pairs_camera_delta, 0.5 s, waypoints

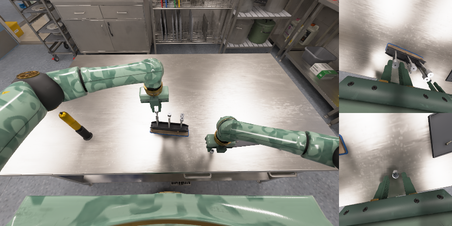R 214 175 648, 0 57 82, 100 0 0, 34. L -59 -18 607, 0 57 82, 100 -5 4, 18. Base. Head 0 55. Camera 1431, 0 -57 -82

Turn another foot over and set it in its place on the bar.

R: position x=+0 y=+0 z=-1 rotation rx=-0.1 ry=-0.7 rz=+0.6 | L: position x=+0 y=+8 z=+11 rotation rx=+0.1 ry=+0.6 rz=-0.4 grip=-18 | base forward=+0 left=-1 turn_left=+0.1
